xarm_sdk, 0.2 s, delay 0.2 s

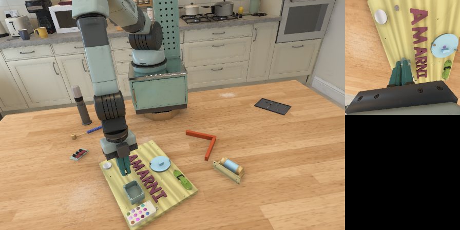R 458 -150 80, 11 0 -99, -41 91 -5, 6. Camera 945 -31 575, -84 8 -54, 13 99 -7
arm.set_servo_cartesian([458.0, -149.8, 79.6, -177.3, 5.7, -155.2])
arm.set_gripper_position(55)

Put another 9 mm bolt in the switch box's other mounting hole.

arm.set_servo_cartesian([457.5, -150.6, 71.0, -177.3, 5.7, -155.2])
arm.set_gripper_position(0)
